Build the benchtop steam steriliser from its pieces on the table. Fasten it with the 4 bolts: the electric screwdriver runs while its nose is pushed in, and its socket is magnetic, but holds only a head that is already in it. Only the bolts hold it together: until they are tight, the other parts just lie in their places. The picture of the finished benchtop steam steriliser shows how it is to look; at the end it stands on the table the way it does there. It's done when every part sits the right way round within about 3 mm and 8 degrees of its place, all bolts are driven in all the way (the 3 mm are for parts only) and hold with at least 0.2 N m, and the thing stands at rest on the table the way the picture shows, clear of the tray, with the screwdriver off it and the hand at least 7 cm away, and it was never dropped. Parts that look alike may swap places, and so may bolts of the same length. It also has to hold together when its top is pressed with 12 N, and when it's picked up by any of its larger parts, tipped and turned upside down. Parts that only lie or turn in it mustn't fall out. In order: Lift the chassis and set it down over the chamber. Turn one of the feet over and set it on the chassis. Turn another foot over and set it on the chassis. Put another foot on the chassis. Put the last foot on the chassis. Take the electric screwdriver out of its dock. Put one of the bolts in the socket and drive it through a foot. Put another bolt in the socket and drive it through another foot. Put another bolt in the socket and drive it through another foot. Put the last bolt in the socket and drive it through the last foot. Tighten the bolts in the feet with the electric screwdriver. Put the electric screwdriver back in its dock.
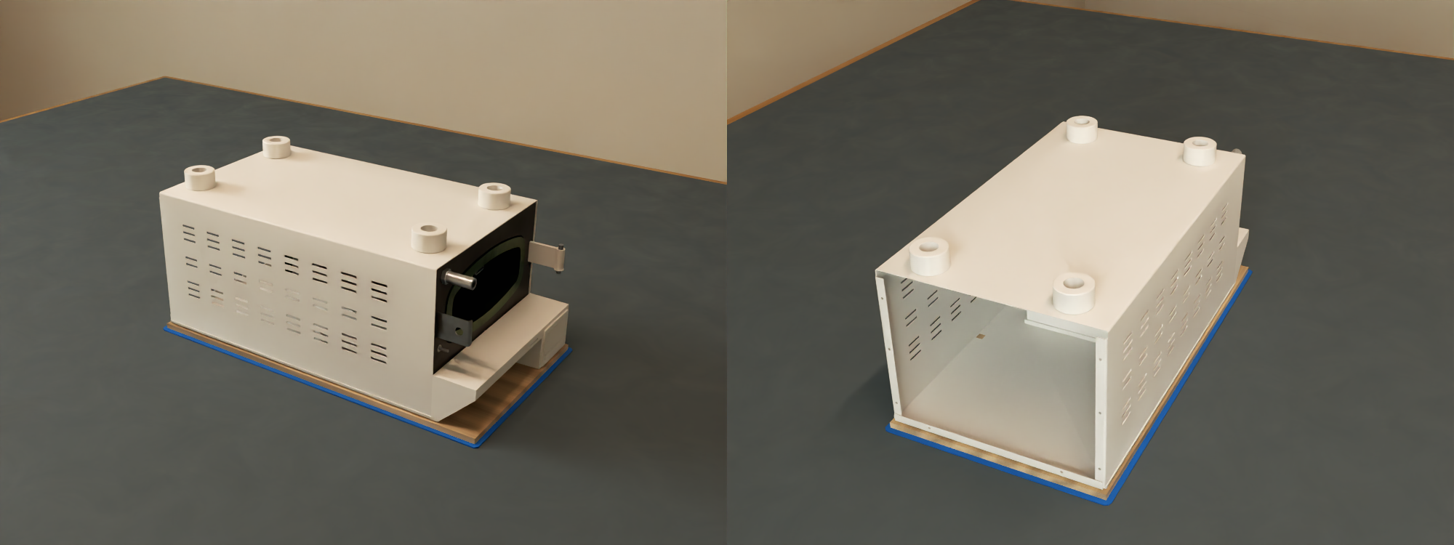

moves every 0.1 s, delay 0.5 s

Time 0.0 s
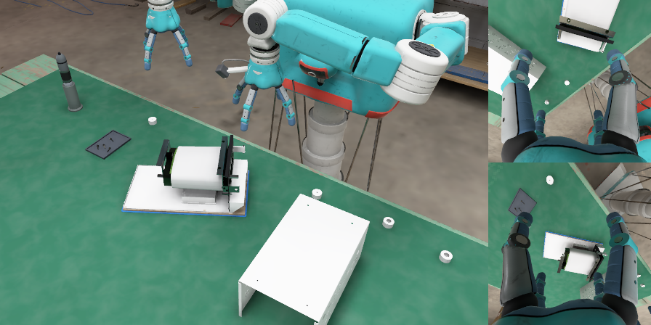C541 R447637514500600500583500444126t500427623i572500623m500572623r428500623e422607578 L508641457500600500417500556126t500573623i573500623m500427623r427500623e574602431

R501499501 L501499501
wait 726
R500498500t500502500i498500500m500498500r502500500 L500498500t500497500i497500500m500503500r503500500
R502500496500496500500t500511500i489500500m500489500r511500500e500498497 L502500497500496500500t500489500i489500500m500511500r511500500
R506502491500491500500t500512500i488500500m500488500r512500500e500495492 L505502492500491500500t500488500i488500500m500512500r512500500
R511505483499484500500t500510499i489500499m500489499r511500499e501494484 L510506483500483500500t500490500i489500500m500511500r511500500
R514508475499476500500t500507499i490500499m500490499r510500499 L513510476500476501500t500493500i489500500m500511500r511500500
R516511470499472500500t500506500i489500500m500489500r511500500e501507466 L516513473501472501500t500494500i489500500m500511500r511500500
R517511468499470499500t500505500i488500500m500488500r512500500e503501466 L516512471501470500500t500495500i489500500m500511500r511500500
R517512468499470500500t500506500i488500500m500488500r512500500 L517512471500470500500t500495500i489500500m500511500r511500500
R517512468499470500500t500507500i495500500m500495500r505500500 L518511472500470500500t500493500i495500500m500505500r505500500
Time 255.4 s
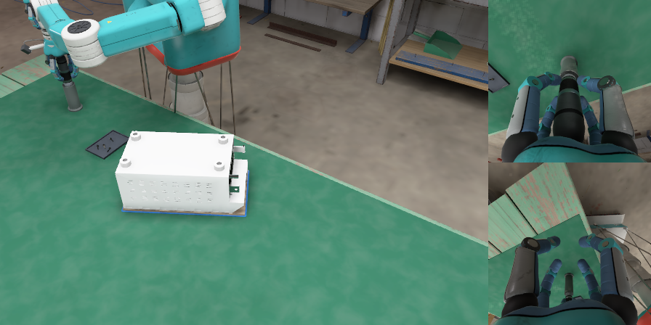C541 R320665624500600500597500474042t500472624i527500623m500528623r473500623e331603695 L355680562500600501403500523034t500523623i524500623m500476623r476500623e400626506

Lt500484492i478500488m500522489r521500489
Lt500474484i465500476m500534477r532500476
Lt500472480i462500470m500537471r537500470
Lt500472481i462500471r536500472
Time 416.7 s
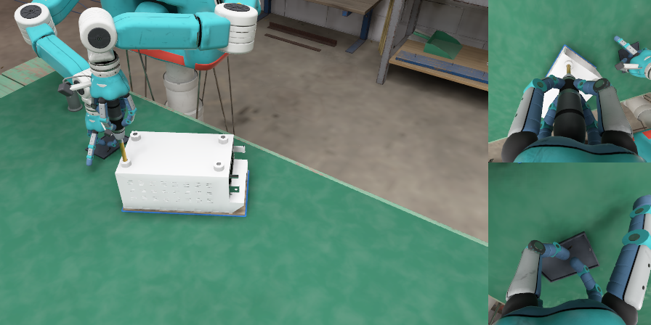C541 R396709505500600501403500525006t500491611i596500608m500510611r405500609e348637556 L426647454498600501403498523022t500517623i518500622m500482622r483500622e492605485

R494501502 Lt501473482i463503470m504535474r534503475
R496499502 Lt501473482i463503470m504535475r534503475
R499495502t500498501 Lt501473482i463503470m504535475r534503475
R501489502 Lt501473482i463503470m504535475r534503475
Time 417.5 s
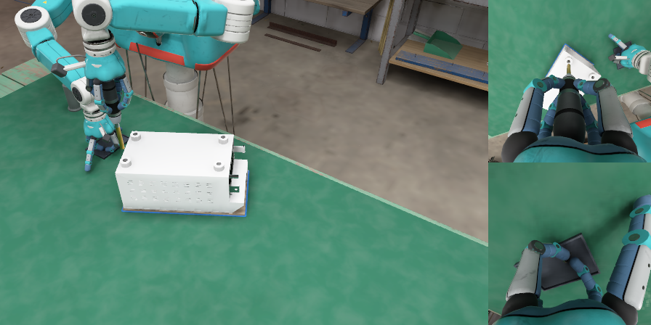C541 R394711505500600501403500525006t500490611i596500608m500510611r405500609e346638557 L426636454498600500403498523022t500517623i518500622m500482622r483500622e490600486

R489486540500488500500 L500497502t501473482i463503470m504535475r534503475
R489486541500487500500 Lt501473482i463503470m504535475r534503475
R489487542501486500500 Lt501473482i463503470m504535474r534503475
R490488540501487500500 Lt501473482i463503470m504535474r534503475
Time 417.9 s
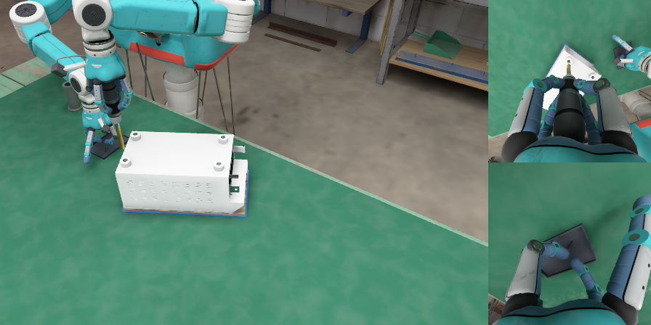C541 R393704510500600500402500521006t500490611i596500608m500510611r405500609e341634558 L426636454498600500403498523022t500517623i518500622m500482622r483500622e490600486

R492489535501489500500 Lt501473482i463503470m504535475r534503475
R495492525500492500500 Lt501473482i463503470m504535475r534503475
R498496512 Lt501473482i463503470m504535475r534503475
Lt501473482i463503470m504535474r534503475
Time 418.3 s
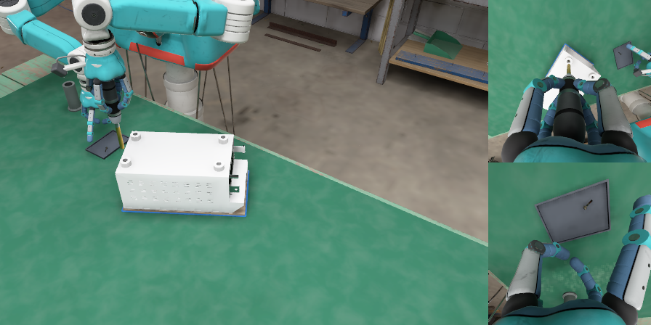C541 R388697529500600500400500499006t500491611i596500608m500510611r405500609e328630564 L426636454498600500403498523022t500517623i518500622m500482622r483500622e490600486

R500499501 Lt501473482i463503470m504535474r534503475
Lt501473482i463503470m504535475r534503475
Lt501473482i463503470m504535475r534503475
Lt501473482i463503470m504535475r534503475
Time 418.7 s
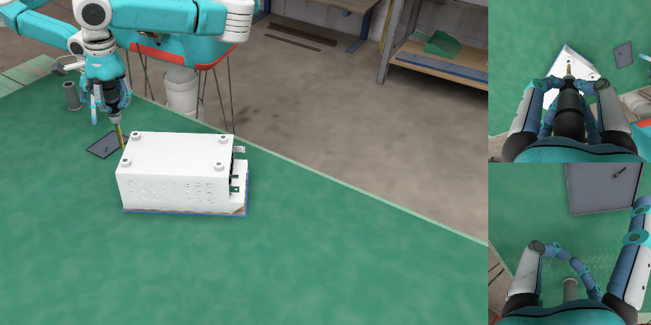C541 R386695538500600500401500489006t500491611i596500608m500510611r405500609e321627568 L426636454498600500403498523022t500517623i518500622m500482622r483500622e490600486

Lt501473482i463503470m504535474r534503475
R500498500 Lt501473482i463503470m504535474r534503475
Lt501473482i463503470m504535475r534503475
Lt501473482i463503470m504535475r534503475
Lt501473482i463503470m504535475r534503475
Lt501473482i463503470m504535474r534503475
Lt501473482i463503470m504535474r534503475
Lt501473482i463503470m504535474r534503475
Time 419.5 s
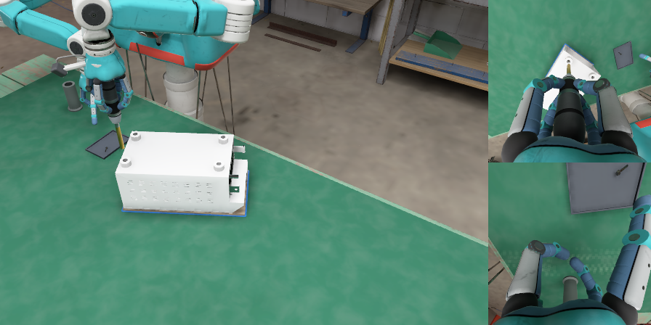C541 R386695538500600500401500489006t500491611i596500608m500510611r405500609e321627568 L426636454498600500403498523022t500517623i518500622m500482622r483500622e490600486

Lt501473482i463503470m504535475r533503475
Lt501473482i463503470m504535475r533503475
Lt501473482i463503470m504535475r533503475
Lt501473482i463503470m504535475r534503475
Lt501473482i463503470m504535475r534503475
Lt501473482i463503470m504535474r533503475
Lt501473482i463503470m504535474r533503475
Lt501473482i463503470m504535474r533503475
Lt501473482i463503470m504535475r533503475
Lt501473482i463503470m504535475r533503475
Lt501473482i463503470m504535475r533503475
Lt501473482i463503470m504535474r533503475
Lt501473482i463503470m504535474r533503475
Lt501473482i463503470m504535475r533503475
Lt501473482i463503470m504535475r533503475
Lt501473482i463503470m504535474r533503475
Lt501473482i463503470m504535474r533503475
Lt501473482i463503470m504535474r533503475
Lt501473482i463503470m504535475r533503475
Lt501473482i463503470m504535475r533503475
Lt501473482i463503470m504535474r533503475
Lt501473482i463503470m504535474r533503475
Lt501473482i463503470m504535474r533503475
Lt501473482i463503470m504535475r533503475
Lt501473482i463503470m504534475r533503475
Lt501473482i463503470m504535474r533503475
Lt501473482i463503470m504535474r533503475
Lt501473482i463503470m504535474r533503475
Lt501473482i463503470m504534475r533503475
Lt501473482i463503470m504534475r533503475
Lt501473482i463503470m504535474r533503475
Lt501473482i463503470m504535474r533503475
Lt501473482i463503470m504535474r533503475
Lt501473482i463503470m504534474r533503475
Lt501473482i463503470m504534474r533503475
Lt501473482i463503470m504534475r533503475
Lt501473482i463503470m504534475r533503475
Lt501473482i463503470m504534475r533503475
Lt501473482i463503470m504535474r533503475
Lt501473482i463503470m504535474r533503475
Lt501473482i463503470m504534474r533503475
Lt501473482i463503470m504534475r533503475
Lt501473482i463503470m504534475r533503475
Lt501473482i463503470m504534475r533503475
Lt501473482i463503470m504534474r533503475
Lt501473482i463503470m504534474r533503475
Lt501473482i463503470m504534474r533503475
Lt501473482i463503470m504534475r533503475
Lt501473482i463503470m504534475r533503475
Lt501473482i463503470m504534475r533503475
Lt501473482i463503470m504534475r533503475
Lt501473482i463503470m504534475r533503475
Lt501473482i463503470m504534475r533503475
Lt501473482i463503470m504534475r533503475
Lt501473482i463503470m504534474r533503475
Lt501473482i463503470m504534474r533503475
Lt501473482i463503470m504534475r533503475
Lt501473482i463503470m504534475r533503475
Lt501473482i463503470m504534475r533503475
Lt501473482i463503470m504534475r533503475
Lt501473482i463503470m504534475r533503475
Lt501473482i463503470m504534475r533503475
Lt501473482i463503470m504534475r533503475
Lt501473482i463503470m504534475r533503475
Lt501473482i463503470m504534475r533503475
Lt501473482i463503470m504534475r533503475
Lt501473482i463503470m504534475r533503475
Lt501473482i463503470m504534475r533503475
Lt501473482i463503470m504534475r533503475
Lt501473482i463503470m504534475r533503475
Lt501473482i463503470m504534475r533503475
Lt501473482i463503470m504534475r533503475
Lt501473482i463503470m504534475r533503475
Lt501473482i463503470m504534475r533503475
Lt501473482i463503470m504534475r533503475
Lt501473482i463503470m504534475r533503475
Lt501473482i463503470m504534475r533503475
Lt501473482i463503470m504534475r533503475
Lt501473482i463503470m504534475r533503475
Lt501473482i463503470m504534475r533503475
Lt501473482i463503470m504534475r533503475
Lt501473482i463503470m504534475r533503475
Lt501473482i463503470m504534475r533503475
Lt501473482i463503470m504534475r533503475
Lt501473482i463503470m504534475r533503475
Lt501473482i463503470m504534475r533503475
Lt501473482i463503470m504534475r533503475
Lt501473482i463503470m504534475r533503475
Lt501473482i463503470m504534475r533503475
Lt501473482i463503470m504534475r533503475
Lt501473482i463503471m504534475r533503475
Lt501473482i463503471m504534475r533503475
Lt501473482i463503470m504534475r533503475
Lt501473482i463503470m504534475r533503475
Lt501473482i463503470m504534475r533503475
Lt501473482i463503470m504534475r533503475
Lt501473482i463503470m504534475r533503475
Lt501473482i463503471m504534475r533503475
Lt501473482i463503471m504534475r533503475
Lt501473482i463503470m504534475r533503475
Lt501473482i463503470m504534475r533503475
Lt501473482i463503470m504534475r533503475
Lt501473482i463503470m504534475r533503475
Lt501473482i463503471m504534475r533503475
Lt501473482i463503471m504534475r533503475
Lt501473482i463503470m504534475r533503475
Lt501473482i463503470m504534475r533503475
Lt501473482i463503470m504534475r533503475
Lt501473482i463503471m504534475r533504475
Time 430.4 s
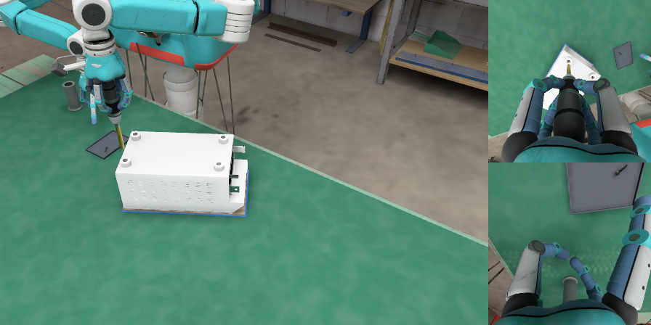C541 R386695538500600500401500489006t500491611i596500608m500510611r405500609e321627568 L426636454498600500403498523022t500517623i518500622m500482622r483500622e490600486

Lt501473482i463503471m504534475r533504475
Lt501473482i463503470m504534475r533504475
Lt501473482i463503470m504534475r533504475
Lt501473482i463503470m504534475r533504475
Lt501473482i463503471m504534475r533504475
Lt501473482i463503471m504534475r533504475
Lt501473482i463503470m504534475r533504475
Lt501473482i463503470m504534475r533504475
Lt501473482i463503470m504534475r533504475
Lt501473482i463503471m504534475r533504475
Lt501473482i463503471m504534475r533504475
Lt501473482i463503470m504534475r533504475
Lt501473482i463503470m504534475r533504475
Lt501473482i463503470m504534475r533504475
R501499499 Lt501473482i463503471m504534475r533504475
R502499495 Lt501473482i463503471m504534475r533504475
R504500488500502500500 Lt501473482i463503470m504534475r533504475
R507501479500503500500 Lt501473482i463503470m504534475r533504475
R509502471500504500500 Lt501473482i463503470m504534475r533504475
R510503466500505500500 Lt501473482i463503471m504534475r533504475
R511503464500506500500 Lt501473482i463503471m504534475r533504475
R511503463500506500500 Lt501473482i463503470m504534475r533504475
R511504464499505500500 Lt501473482i463503470m504534475r533504475
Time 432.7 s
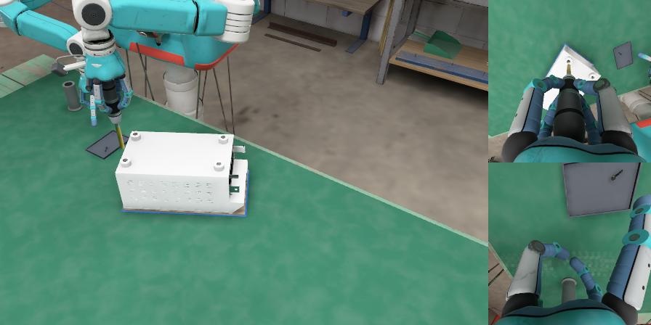C541 R387696532500600500400500492006t500491611i596500608m500510611r405500609e325628566 L426636454498600500403498523022t500517623i518500622m500482622r483500622e490600486

R509506469499504500500 Lt501473482i463503470m504534475r533504475
R507507477499504500500 Lt501473482i463503470m504534475r533504475
R505506486 Lt501473482i463503471m504534475r533504475
R503505494 Lt501473482i463503471m504534475r533504475
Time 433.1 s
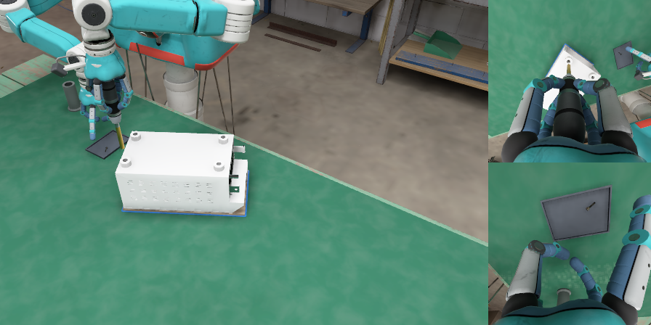C541 R391697519500600501400500499006t500491611i596500608m500510611r405500609e335630559 L426636454498600500403498523022t500517623i518500622m500482622r483500622e490600486

Lt501473482i463503470m504534475r533504475
R500500501 Lt501473482i463503470m504534475r533504475
Lt501473482i463503470m504534475r533504475
Lt501473482i463503471m504534475r533504475
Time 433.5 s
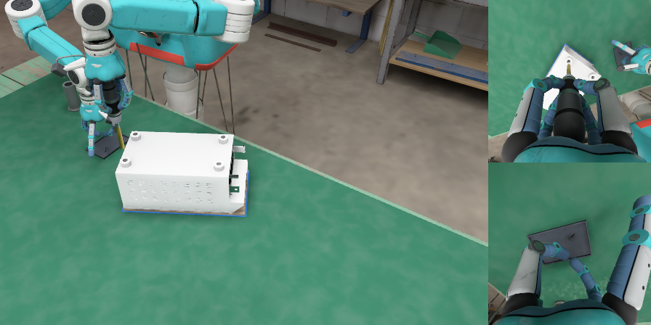C541 R395701506500600501400500506006t500491611i596500608m500510611r405500609e345632556 L426636454498600500403498523022t500517623i518500622m500482622r483500622e490600486

Lt501473482i463503471m504534475r533504475
Lt501473482i463503470m504534475r533504475
Lt501473482i463503470m504534475r533504475
Lt501473482i463503470m504534475r533504475
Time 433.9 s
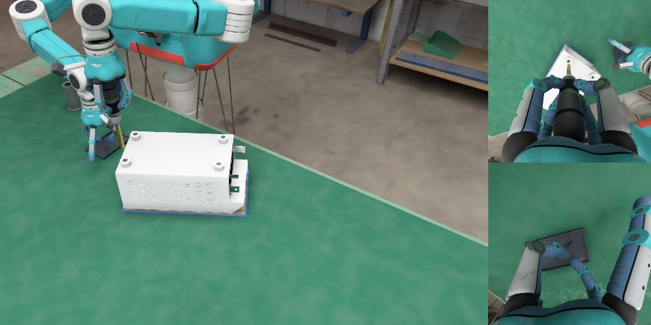C541 R395702505500600500400500506006t500491611i596500608m500510611r405500609e345633556 L426636454498600500403498523022t500517623i518500622m500482622r483500622e490600486

Lt501473482i463503471m504534475r533504475
Lt501473482i463503471m504534475r533504475
Lt501473482i463503470m504534475r533504475
Lt501473482i463503470m504534475r533504475
Lt501473482i463503470m504534475r533504475
R501502501 Lt501473482i463503471m504534475r533504475
R500506501 Lt501473482i463503471m504534475r533504475
R500512501 Lt501473482i463503470m504534475r533504475
R500516501 Lt501473482i463503470m504534475r533504475
R500516501 Lt501473482i463503470m504534475r533504475
R501512501 Lt501473482i463503471m504534475r533504475
R501507501 Lt501473482i463503471m504534475r533504475
R500504501 Lt501473482i463503470m504534475r533504475
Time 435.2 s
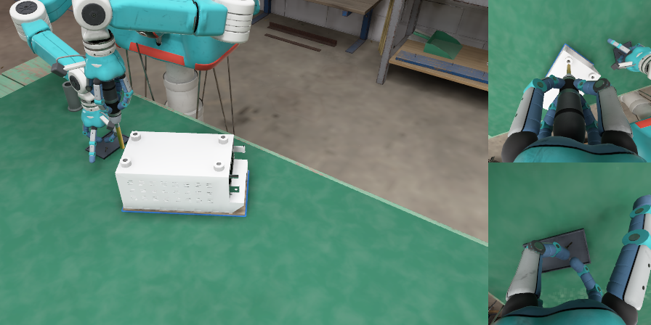C541 R395704505500600500400500506006t500491611i596500608m500510611r405500609e346634556 L426636454498600500403498523022t500517623i518500622m500482622r483500622e490600486

R500502501 Lt501473482i463503470m504534475r533504475
Lt501473482i463503470m504534475r533504475
Rt500499500r499500499 Lt501473482i463503471m504534475r533504476
Lt501473482i463503471m504534475r533504476
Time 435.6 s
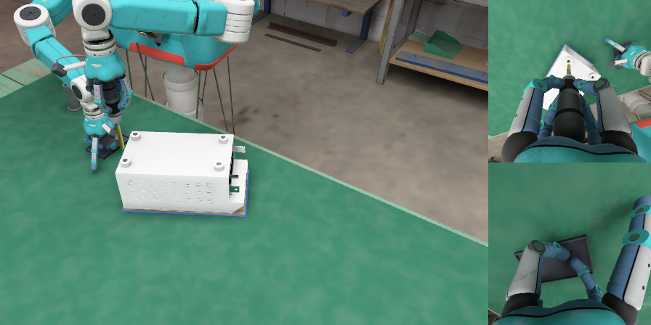C541 R395711505500600500400500506006t500491611i596500608m500510611r405500609e347638556 L426636454498600500403498523022t500517623i518500622m500482622r483500622e490600486

Lt501473482i463503470m504534475r533504475
Lt501473482i463503470m504534475r533504475
R500500501 Lt501473482i463503470m504534475r533504475
R500501501 Lt501473482i463503471m504534475r533504476
Rt500499501 Lt501473482i463503471m505534475r533504476
Rt500504501m500495500 Lt501473482i463503470m505534475r533504475
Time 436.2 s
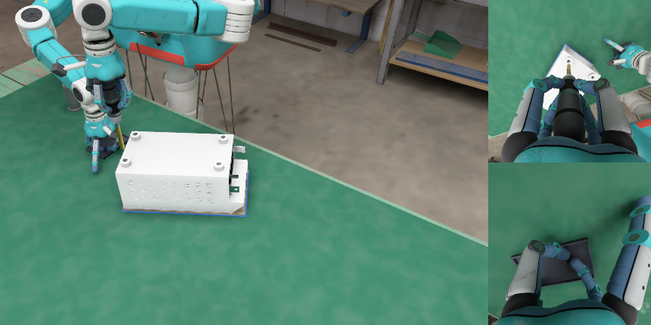C541 R395712505500600501400500505006t500491610i596500608m500510611r404500609e347638556 L426636454498600500403498523022t500517623i518500622m500482622r483500622e490600486

Lt501473482i463503470m505534475r533504475
R500501501t500504500m500495500 Lt501473482i463503470m505534475r533504475
Rt500500499m500499499 Lt501473482i463503471m505534475r533504476
R500502501t500502498i498500502m500496497r501500501 Lt501473482i463503471m505534475r533504476
Rt500503497i497500503m500495496r503500503 Lt501473482i463503470m505534475r533504475
Rt500503498i496500504m500496497r505500504 Lt501473482i463503470m505534475r533504475
Ri495500504r505500505 Lt501473482i463503470m505534475r533504475
Ri495500504m500495497r506500505 Lt501473482i463503471m505534475r533504476
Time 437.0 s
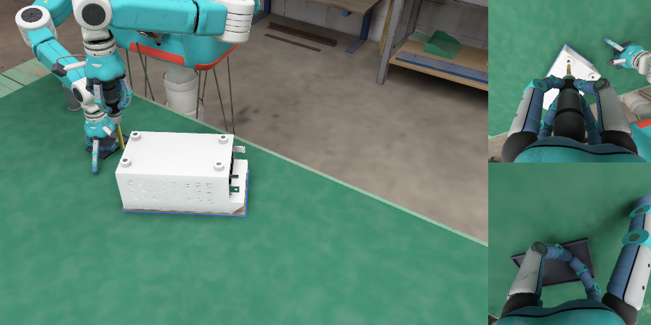C541 R395712505500600501400500505000t500494611i596500608m500506611r404500609e347638556 L426636454498600500403498523022t500517623i518500622m500482622r483500622e490600486

Rt500503498i495500503m500494496 Lt501473482i463503471m505534475r533504476
R500501501t500504498i495500504r508500506 Lt501473482i463503470m505534475r533504475
Rt500505497i494500504m500493495r508500507 Lt501473482i463503470m505534475r533504475
Rr509500507 Lt501473482i463503470m505534475r533504475
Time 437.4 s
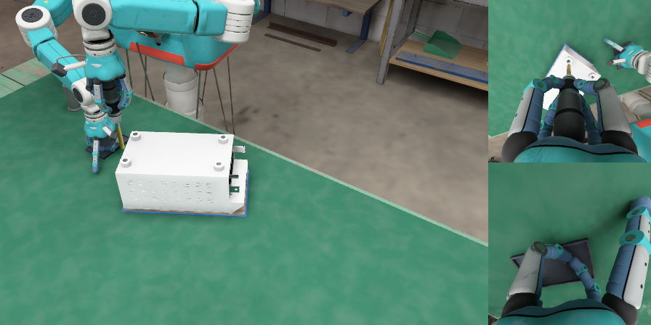C541 R395712505500600501400500505000t500494610i594500611m500506610r404500609e348638556 L426636454498600500403498523022t500517623i518500622m500482622r483500622e490600486

Lt501473482i463503471m505534475r533504476
Ri494500504m500492495r507500505 Lt501473482i463503471m505534475r533504476
Rr506500505 Lt501473482i463503470m505534475r533504475
Rr505500504 Lt501473482i463503470m505534475r533504475
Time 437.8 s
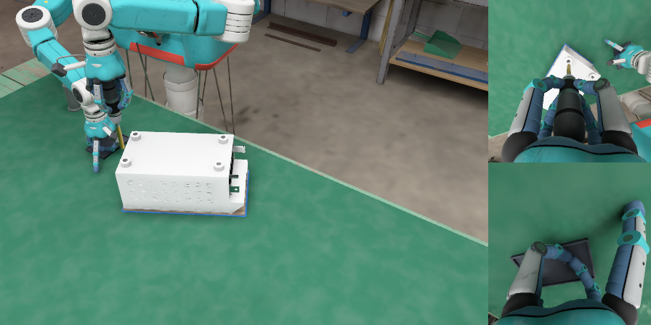C541 R395712505500600501400500505000t500494610i590500614m500506610r406500610e348638556 L426636454498600500403498523022t500517623i518500622m500482622r483500622e490600486

Lt501473482i463503470m505534475r533504475
Rr507500506 Lt501473482i463503471m505534475r533504476
Ri494500504r508500507 Lt501473482i463503471m505534475r533504476
Lt501473482i463503470m505534475r533504475
Lt501473482i463503470m505534475r533504475
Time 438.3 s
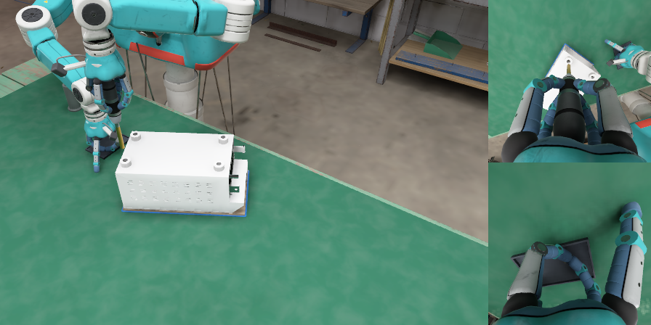C541 R395712505500600501400500505000t500495610i588500615m500506610r405500610e348638556 L426636454498600500403498523022t500517623i518500622m500482622r483500622e490600486

Rr508500506 Lt501473482i463503470m505534475r533504475
Ri495500503r509500507 Lt501473482i463503471m505534475r533504476
Rm500493494 Lt501473482i463504471m505534475r533504476
Lt501473482i463503470m505534475r533504475
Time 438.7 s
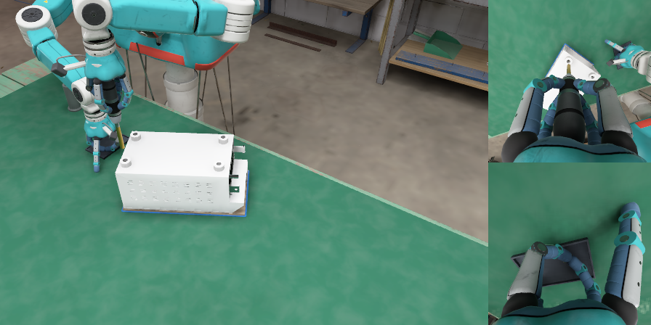C541 R395712505500600501400500505000t500495611i587500616m500505611r406500611e348638556 L426636454498600500403498523022t500517623i518500622m500482622r483500622e490600486

Lt501473482i463503470m505534475r533504475
Rr508500506 Lt501473482i463504470m505534475r533504475
Lt501473482i463504471m505534475r533504476
Rt500502498m500495496 Lt501473482i463504471m505534475r533504476
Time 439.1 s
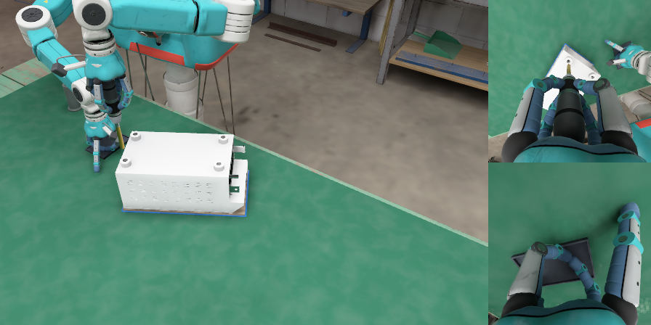C541 R395712505500600501400500505000t500495610i587500616m500505611r407500611e348638556 L426636454498600500403498523022t500517623i518500622m500482622r483500622e490600486

Ri496500503m500496497r506500505 Lt501473482i463504470m505534475r533504475
Ri497500502r505500504 Lt501473482i463504470m505534475r533504475
Ri498500501 Lt501473482i463504471m505534475r533504476
Ri500500499r504500503 Lt501473482i463504471m505534475r533504476
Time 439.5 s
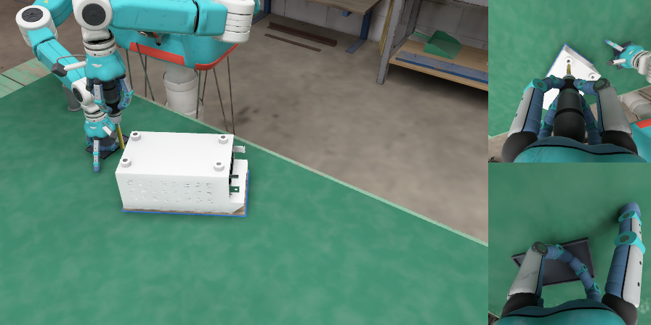C541 R395712505500600501400500505000t500495610i587500616m500505610r407500611e348638556 L426636454498600500403498523022t500517623i518500622m500482622r483500622e490600486

Ri499500501 Lt501473482i463504470m505534475r533504475
Ri496500502 Lt501473482i463504470m505534475r533504475
Lt501473482i463504471m505534475r533504476
Ri498500501 Lt501473482i463504471m505534475r533504476
Ri497500502 Lt501473482i463504470m505534475r533504475
Rt500502499 Lt501473482i463504470m505534475r533504475
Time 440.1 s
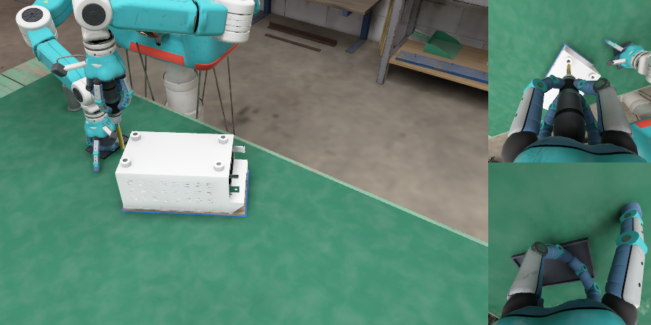C541 R395712505500600501400500505000t500495610i589500615m500505610r406500611e348638556 L426636454498600500403498523022t500517623i518500622m500482622r483500622e490600486

Lt501473482i463504471m505534475r533504476
Lt501473482i463504471m505534475r533504476
Lt501473482i463504471m505534475r533504476
Rm500496497 Lt501473482i463504470m505534475r533504475
Lt501473482i463504470m505534475r533504475
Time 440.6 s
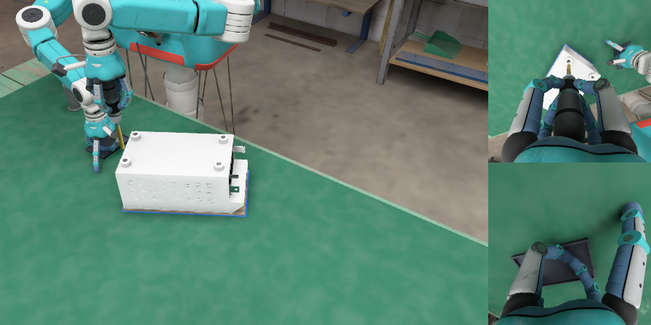C541 R395712505500600501400500505000t500495610i588500615m500505610r407500611e348638556 L426636454498600500403498523022t500517623i518500622m500482622r483500622e490600486

Lt501473482i463504471m505534475r533504476
Lt501473482i463504471m505534475r533504476
Rt500502499 Lt501473482i463504471m505534475r533504476
Lt501473482i463504470m505534475r533504475
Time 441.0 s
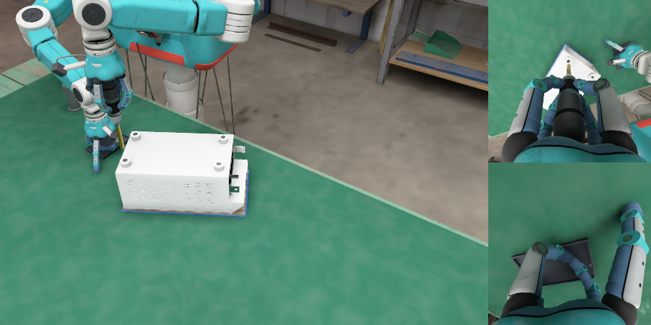C541 R395712505500600501400500505000t500495610i588500615m500505610r407500611e348638556 L426636454498600500403498523022t500517623i518500622m500482622r483500622e490600486

Lt501473482i463504470m505534475r533504475
Lt501473482i463504471m505534475r533504476
Lt501473482i463504471m505534475r533504476
Lt501473482i463504471m505534475r533504476
Lt501473482i463504470m505534475r533504475
Lt501473482i463504470m505534475r533504475
Lt501473482i463504471m505534475r533504476
Lt501473482i463504471m505534475r533504476
Lt501473482i463504471m505534475r533504476
Lt501473482i463504470m505534475r533504475
Lt501473482i463504470m505534475r533504475
Lt501473482i463504471m505534475r533504476
Lt501473482i463504471m505534475r533504476
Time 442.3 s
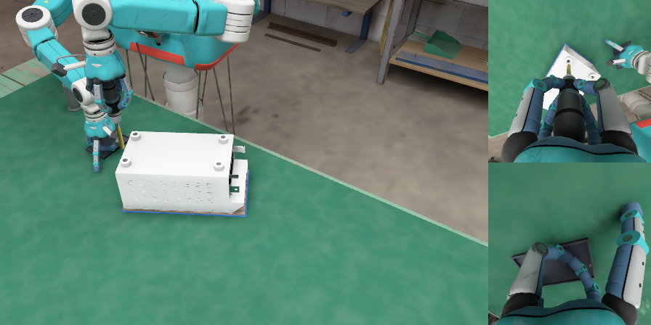C541 R395712505500600501400500505000t500496610i588500615m500505610r407500611e348638556 L426636454498600500403498523022t500517623i518500622m500482622r483500622e490600486

Lt501473482i463504471m505534475r533504476
Lt501473482i463504470m505534475r533504475
Lt501473482i463504470m505534475r533504475
Lt501473482i463504471m505534475r533504476
Lt501473482i463504471m505534475r533504476
Lt501473482i463504471m505534475r533504476
Lt501473482i463504470m505534475r533504475
Lt501473482i463504470m505534475r533504475
Lt501473482i463504471m505534475r533504476
Lt501473482i463504471m505534475r533504476
Lt501473482i463504471m505534475r533504476
Lt501473482i463504470m505534475r533504475
Lt501473482i463504470m505534475r533504475
Lt501473482i463504471m505534475r533504476
Lt501473482i463504471m505534475r533504476
Lt501473482i463504471m505534475r533504476
Lt501473482i463504470m505534475r533504475
Lt501473482i463504470m505534475r533504475
Lt501473482i463504471m505534475r533504476
Lt501473482i463504471m505534475r533504476
Lt501473482i463504471m505534475r533504476
Lt501473482i463504470m505534475r533504475
Lt501473482i463504470m505534475r533504475
Lt501473482i463504471m505534475r533504476
Lt501473482i463504471m505534475r533504476
Lt501473482i463504471m505534475r533504476
Lt501473482i463504470m505534475r533504475
R500498501 L500498503500499501500t501473482i463504470m505534475r533504475
R500493501 L501499507501499502500t501473482i463504471m505534475r533504476
R499485502498503500500 L502500513502498504500t501473482i463504471m505534475r533504475
R499476504498506498500 L502500518503497506500t501473482i463504471m505534475r533504476
R500475509498512495500 L502500523504497507500t501473482i463504470m505534475r533504475
R499480514497518492500 L502500525505497507500t501473482i463504470m505534475r533504475
R498485517497523490500 L502501524505496507500t501473482i463504471m505534475r533504476
R498486519498525488500 L502501524505496507500t501473482i463504471m505534475r533504476
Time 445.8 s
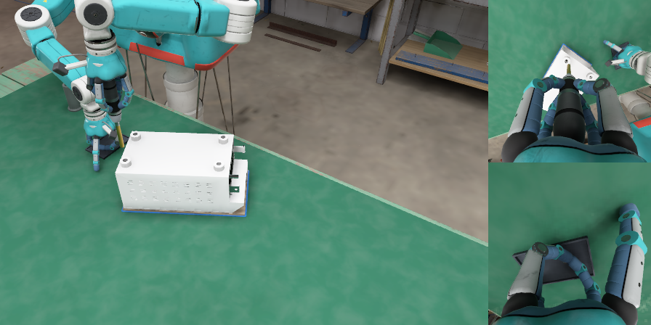C541 R395709505500600500400500507000t500496610i585500617m500505610r412500615e346636556 L426636457495600502403495522022t500517623i518500622m500482622r483500622e493601485

R499487520499526487500 L502501524505497507500t501473482i463504471m505534475r533504476
R499487519499526487500 L502501524505497507500t501473482i463504470m505534475r533504475
R499487519500526486500t500503498i498500501m500495496e474504521 L502501524505496507500t501473482i463504470m505534475r533504475
R499487519502525486500i496500502m500494496r499500499 L502501524505496507500t501473482i463504471m505534475r533504476
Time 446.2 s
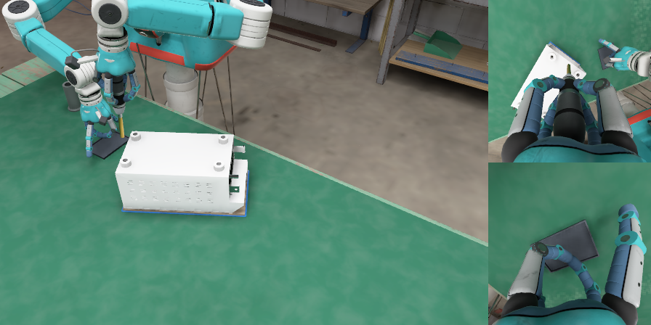C541 R394700511513599494408514536000t500496610i585500617m500505610r413500616e335634560 L427637468483598508403482515022t500517623i518500622m500482622r483500622e502603485

R499487519503525485500t500504497i495500503m500493495r501500500 L502501524505497507500t501473482i463504471m505534475r533504476
R498488519504524485500i495500503 L502501524505497506500t501473482i463504471m505534475r533504476
R498488519505524484500t500504498i495500503m500494496 L502501524505497506500t501473482i463504471m505534475r533504476
R499488519505523483500t500503498i499500500m500495497r497500498 L502502524505497507500t501473482i463504471m505534475r533504476
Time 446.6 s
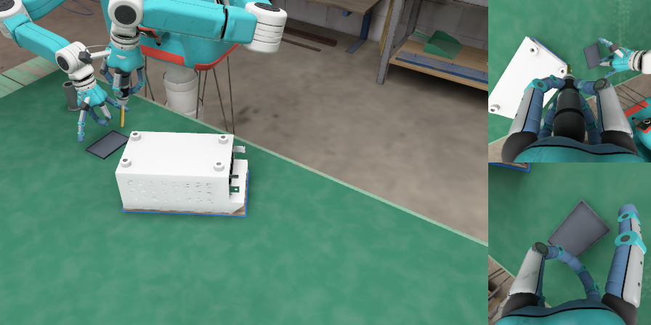C541 R394695518527595486429529564000t500496610i585500617m500505610r413500616e323636569 L427639477473595514404472509022t500517623i518500622m500482622r483500622e510606486

R499488519506522483500i501500499m500494496 L502502524506497507500t501473482i463504471m505534475r533504476
R499488519508522483500t500504497m500493495 L503501524506497507500t501473482i463504471m505534475r533504476
R499488519509521482500i500500501m500492494 L503501524506497507500t501473482i463504471m505534475r533504476
R500488518509520482500t500505496i498500501r499500499 L502501524506497506500t501473482i463504471m505534475r533504476
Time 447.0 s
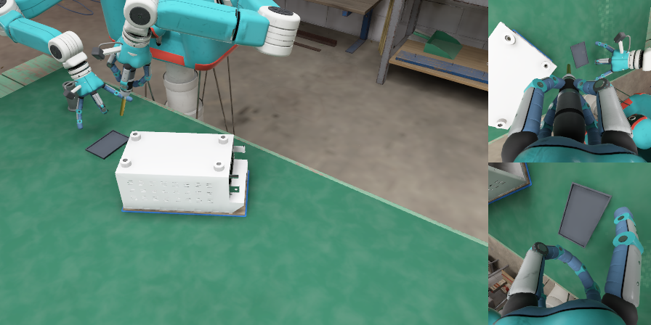C541 R393689527543587477470537588000t500496610i579500620m500505610r417500619e313640580 L427640489462590520408461501022t500517623i518500622m500482622r483500622e517609487

R499493516507516485500i496500502 L502501524506497506500t501473482i463504471m505534475r533504476
R499501512506512489500i498500501 L502501524506497507500t501473482i463504471m505534475r533504476
R500506507504507493500i498500501r499500499 L502501524506497507500t501473482i463504471m505534475r533504476
R501507503 L502501523506497506500t501473482i463504471m505534475r533504476
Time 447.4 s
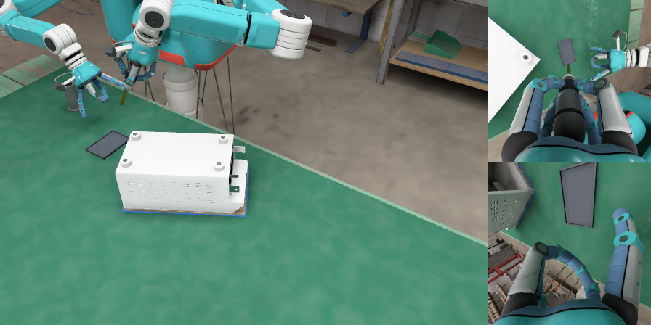C541 R393685535557577471509529595000t500496611i580500620m500504611r415500617e307646594 L428642499452584526412452493022t500517623i518500622m500482622r483500622e524612490

R500505501 L501503523505498505500t501473482i463504471m505534475r533504476
L499504523505498505500t501473482i463504471m505534475r533504476
Ri499500500 L495509523504498505500t501473482i463504471m505534475r533504476
L490515522503499503500t501473482i463504471m505534475r533504476
